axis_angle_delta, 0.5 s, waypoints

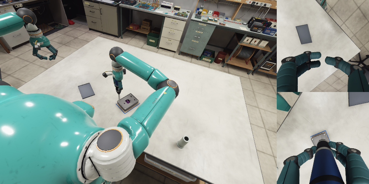R 437 -26 960, 1 1 -100, 71 71 2, 27, tips 0 -22 145, 12 21 146, -12 22 146. L 378 420 1052, -1 1 -100, -64 77 1, 9, tips 0 14 129, 12 -12 130, -12 -12 130. Base. Camera -33 -307 1530, 64 20 -74, 38 -92 8

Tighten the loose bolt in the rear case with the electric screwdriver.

right position: 0.6 1.2 -1.5; rotation: 0.12 -0.99 -0.05 0.7; gripper: 1.2; thumb: 0.0 3.1 -1.5; index: 0.0 -2.3 -0.9; middle: 0.0 -2.5 -1.1
left position: 0.0 0.0 0.0; gripper: 0.9; thumb: 0.0 0.0 0.0; index: 0.0 0.0 0.0; middle: 0.0 0.0 0.0
base: 0.0 0.0 0.0
